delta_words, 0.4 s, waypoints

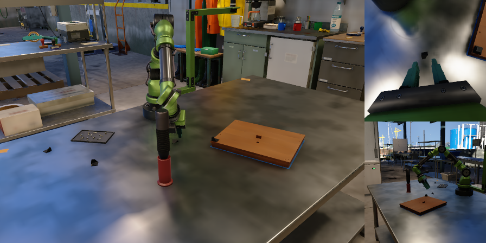R -37 468 953, 5 82 57, 100 -1 -8, 34. Camera 534, -1 40 91, 100 2 0

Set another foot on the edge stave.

R right 2 down 47 away 36 ccw 1
